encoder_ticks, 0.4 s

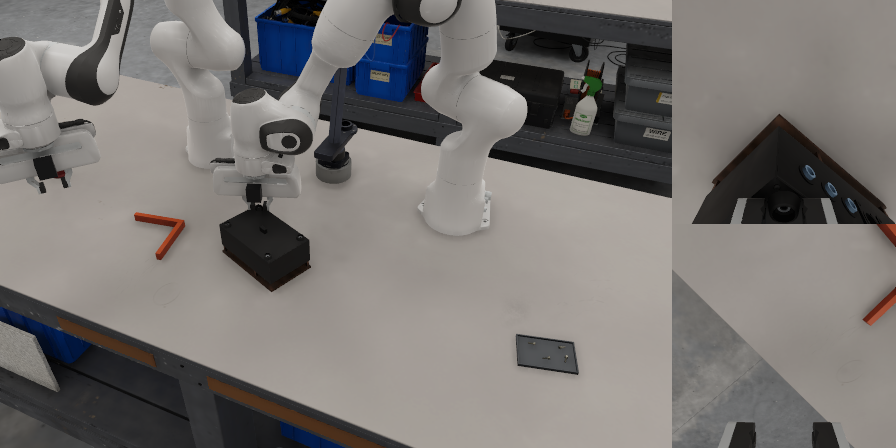R joints 5 6 -3 122 0 53 -47, 615 -336 1018, 0 0 -100, -76 65 0, 33. L joints 25 18 30 140 -20 27 92, 323 -48 858, 0 0 -100, -36 93 0, 21. Camera 1274 567 1697, -71 -31 -63, -41 91 1
2107,2120,2019,3434,2051,2649,1510,33,2327,2248,2390,3636,1826,2351,3093,21

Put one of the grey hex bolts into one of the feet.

2107,2120,2019,3434,2051,2649,1510,33,2325,2244,2393,3636,1830,2354,3090,32
